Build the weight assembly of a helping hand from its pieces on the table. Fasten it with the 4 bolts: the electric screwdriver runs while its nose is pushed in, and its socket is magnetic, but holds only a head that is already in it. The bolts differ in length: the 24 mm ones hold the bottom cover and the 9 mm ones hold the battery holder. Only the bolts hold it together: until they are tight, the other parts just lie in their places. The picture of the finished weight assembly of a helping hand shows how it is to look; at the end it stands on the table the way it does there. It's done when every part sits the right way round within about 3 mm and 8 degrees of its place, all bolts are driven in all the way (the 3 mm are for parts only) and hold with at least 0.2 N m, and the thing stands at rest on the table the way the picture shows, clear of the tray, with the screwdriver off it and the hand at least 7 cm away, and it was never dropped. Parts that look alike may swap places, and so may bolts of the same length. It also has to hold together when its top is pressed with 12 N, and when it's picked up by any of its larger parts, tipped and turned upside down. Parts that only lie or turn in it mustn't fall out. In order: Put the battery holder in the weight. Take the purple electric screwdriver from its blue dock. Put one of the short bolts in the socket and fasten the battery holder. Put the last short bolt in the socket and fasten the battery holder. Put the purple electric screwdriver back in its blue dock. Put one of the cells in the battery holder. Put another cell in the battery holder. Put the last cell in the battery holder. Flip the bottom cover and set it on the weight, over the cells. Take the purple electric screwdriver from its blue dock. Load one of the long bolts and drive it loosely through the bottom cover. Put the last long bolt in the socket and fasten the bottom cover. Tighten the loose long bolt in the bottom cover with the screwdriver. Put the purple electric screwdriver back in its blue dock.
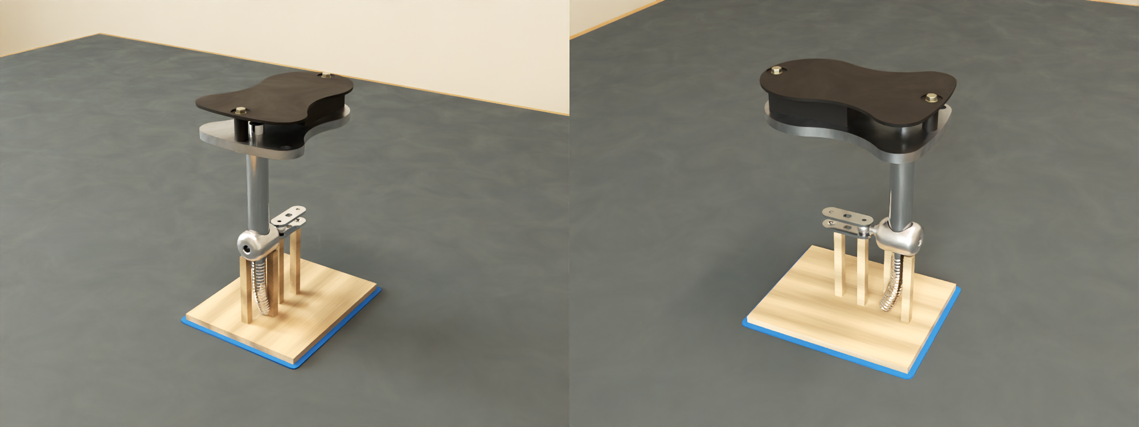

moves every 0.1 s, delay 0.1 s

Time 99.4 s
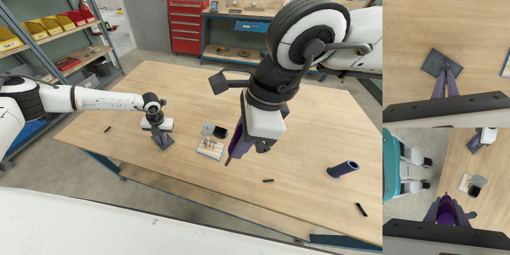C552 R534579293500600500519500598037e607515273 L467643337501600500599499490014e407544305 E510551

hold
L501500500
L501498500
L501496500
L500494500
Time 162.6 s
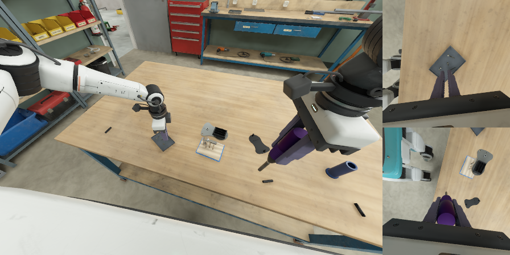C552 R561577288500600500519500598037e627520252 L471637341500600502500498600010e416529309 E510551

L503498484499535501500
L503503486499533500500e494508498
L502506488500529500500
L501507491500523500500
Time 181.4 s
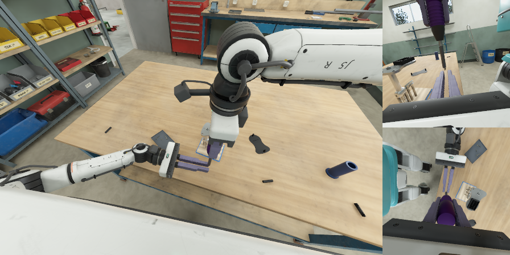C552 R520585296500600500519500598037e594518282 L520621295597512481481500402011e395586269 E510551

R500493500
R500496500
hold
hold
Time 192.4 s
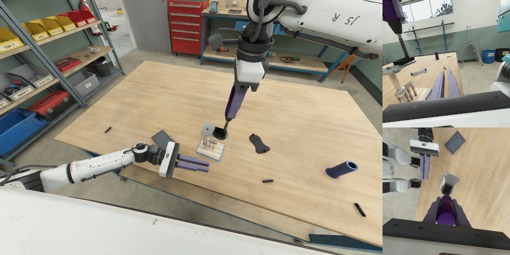C552 R537575326500600500519500598037e596517281 L520621295597513481481500402011e395586269 E510551

hold
R500502500
R500502500
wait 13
R500500500
R500499499
R500498499
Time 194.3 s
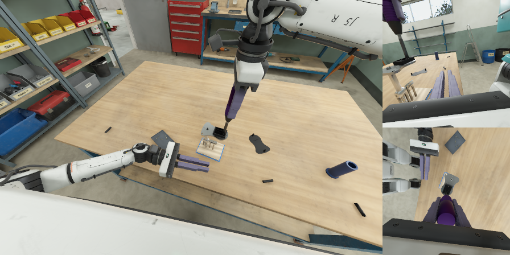C552 R537575326500600500519500598037e596517281 L520621296597513481481500402011e395586269 E510551

hold
R499499500
R499501500
R500501500
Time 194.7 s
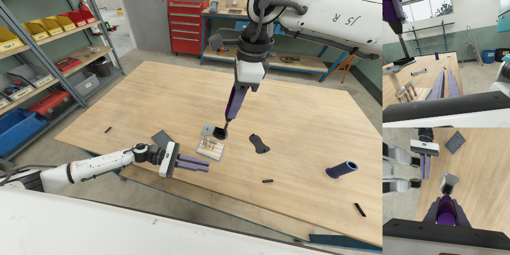C552 R537575326500600500519500598037e596517281 L520621295597513481481500402011e395586269 E510551

R500501500
hold
hold
hold
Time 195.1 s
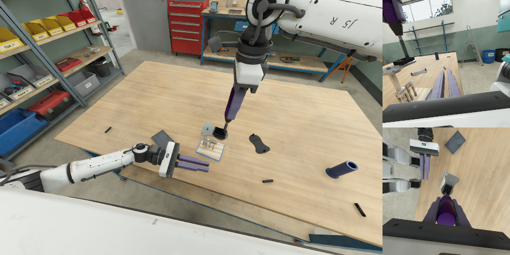C552 R537576326500600500519500598037e596517281 L520621295597513481481500402011e395586269 E510551

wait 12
R501500500
R501501500
R500502500
R500503500
R500504500
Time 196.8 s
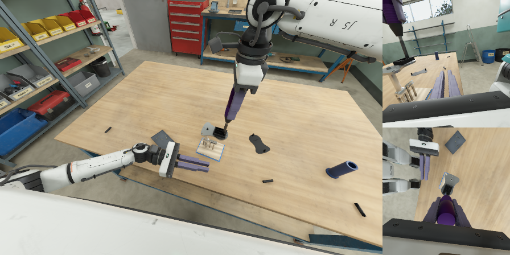C552 R537577326500600500519500598037e597517281 L520621295597513481481500402011e395586269 E510551

R500505500
hold
R500504500
hold
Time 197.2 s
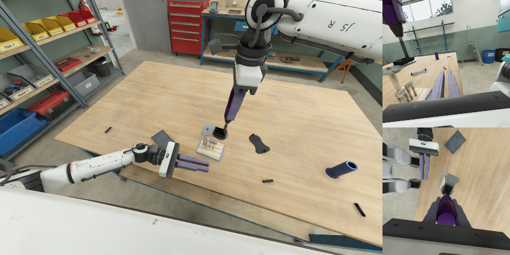C552 R537577326500600500519500598037e596518281 L520621296597513481481500402011e395586269 E510551

R501504500
R501504500
R500505500
hold
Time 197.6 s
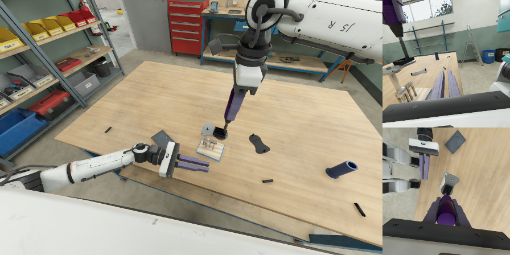C552 R537578326500600500519500598037e597518281 L520621296597513481481500402011e395586269 E510551

hold
R501504500
hold
R500505500
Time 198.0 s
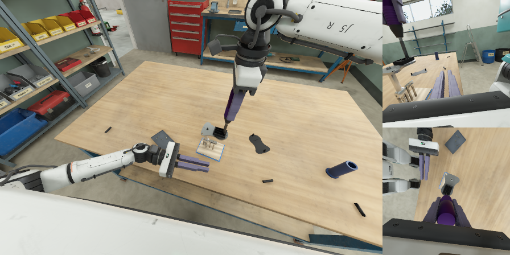C552 R537578326500600500519500598037e597518281 L520621296597512481481500402011e395586269 E510551

R500505500
hold
hold
hold
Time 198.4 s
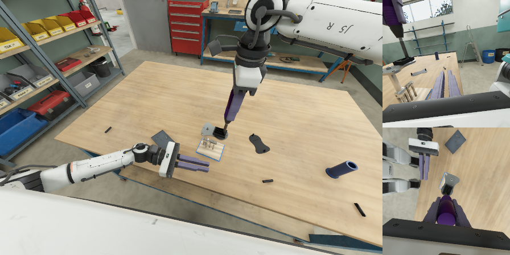C552 R537578326500600500519500598037e597518281 L520621296597512481481500402011e395586269 E510551

hold
R500505500
hold
R501505500
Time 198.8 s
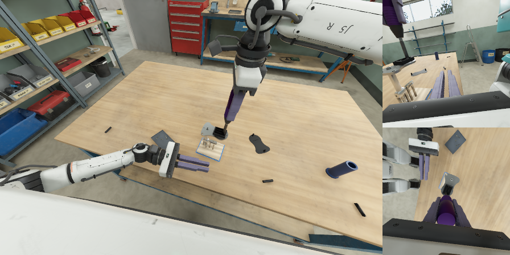C552 R537578326500600500519500598037e597518281 L520621296597513481481500402011e395586269 E510551

R501505500
hold
R500505500
R500506500
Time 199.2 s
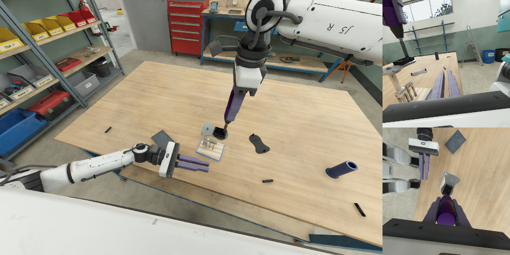C552 R537578326500600500519500598037e597518281 L520621296597513481481500402011e395586269 E510551

hold
hold
hold
hold
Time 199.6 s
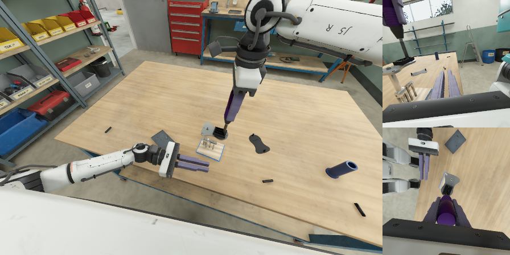C552 R537579326500600500519500598037e597518281 L520621296597513481481500402011e395586269 E510551

hold
hold
hold
hold
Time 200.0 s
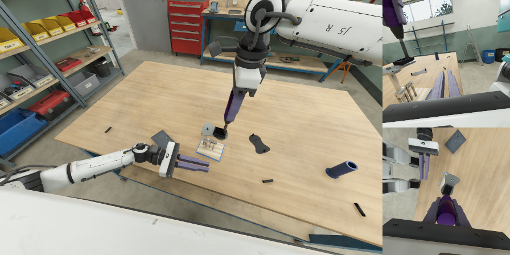C552 R537579326500600500519500598037e597518281 L520621296597513481481500402011e395586269 E510551

hold
hold
hold
hold
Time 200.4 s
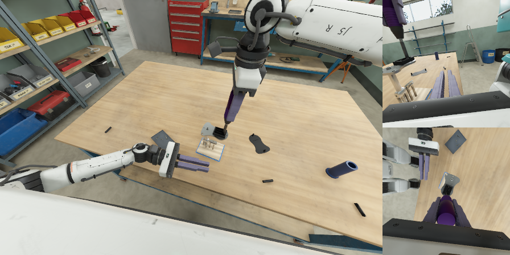C552 R537579326500600500518500598037e597518281 L520621296597513481481500402011e395586269 E510551

hold
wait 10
R501504500
R501502500
R500500500
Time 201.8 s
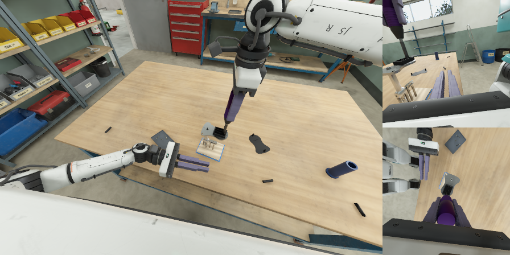C552 R537579326500600500519500598037e597518281 L520621296597513481481500402011e395586269 E510551

R500497500
R500492500
R500487500
R500484500
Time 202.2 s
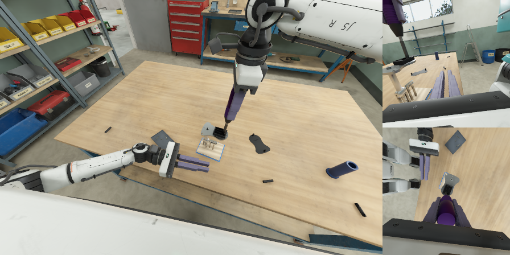C552 R537576326500600500519500598037e596518281 L520621295597513481481500402011e395586269 E510551

R499488500
R499492500
hold
hold
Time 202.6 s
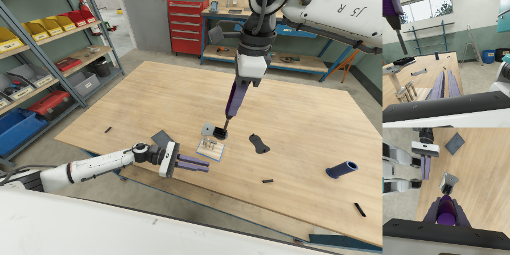C552 R537572326500600500519500598037e596515281 L520621295597513481481500402011e395586269 E510551

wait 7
L500500500500500501503
L496501502500500503500
L491502506499499506500
L484503511498499511496
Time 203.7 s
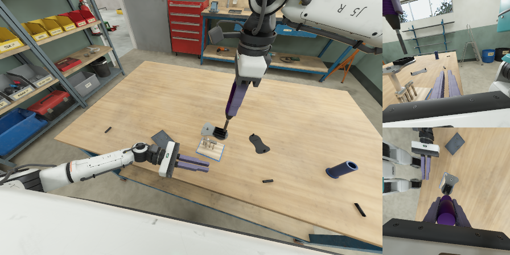C552 R537572326500600500519500598037e596515281 L519621296597515481481499402014e394585269 E510551

L477505515498499516500e484466518
L468506521497498522500
L461507525496497526506
L457508528496495528500
